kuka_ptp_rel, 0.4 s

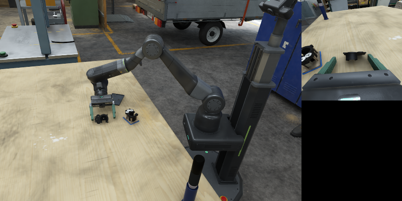R joints 8 59 54 57 94 60, 644 69 779, -17 87 -47, 98 20 0, 100. Torso joints 280. Base. Camera 494 1000 1488, -8 -84 -54, -100 5 6

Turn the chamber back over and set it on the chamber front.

PTP_REL {A1 0.00, A2 0.12, A3 -0.16, A4 0.02, A5 0.08, A6 0.12}
GRIP(54.5)
